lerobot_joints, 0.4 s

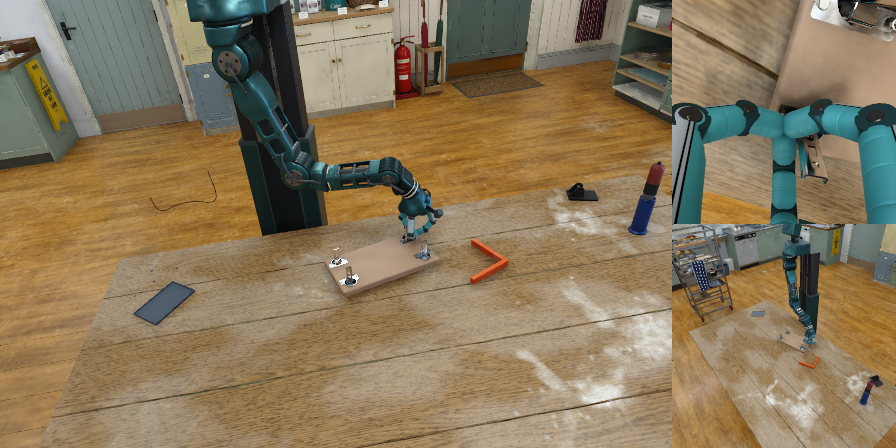R joints -84 13 85 15 -60 156, 102 440 33, 0 0 -100, 25 -97 0, 0, tips 0 -8 136, 7 4 136, -8 4 137. Torso joints 715. Base. Camera 1237 426 870, -81 -16 -56, -12 99 -11
{"j1.pos": -83.8, "j2.pos": 12.8, "j3.pos": 84.6, "j4.pos": 15.3, "j5.pos": -60.3, "j6.pos": 156.0, "grip.pos": 0, "thumb_x.pos": 0.0, "thumb_y.pos": -8.0, "thumb_z.pos": 136.2, "index_x.pos": 6.9, "index_y.pos": 4.0, "index_z.pos": 136.0, "middle_x.pos": -7.8, "middle_y.pos": 4.5, "middle_z.pos": 136.6, "t1.pos": 714.8, "forward.pos": 0.0, "left.pos": 0.0, "turn_left.pos": 0.0}

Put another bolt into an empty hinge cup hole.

{"j1.pos": -83.9, "j2.pos": 12.8, "j3.pos": 84.1, "j4.pos": 15.3, "j5.pos": -59.8, "j6.pos": 155.9, "grip.pos": 0, "thumb_x.pos": 0.0, "thumb_y.pos": -6.4, "thumb_z.pos": 135.0, "index_x.pos": 5.1, "index_y.pos": 3.1, "index_z.pos": 135.0, "middle_x.pos": -5.8, "middle_y.pos": 3.5, "middle_z.pos": 135.3, "t1.pos": 714.8, "forward.pos": -0.1, "left.pos": 0.0, "turn_left.pos": 0.0}
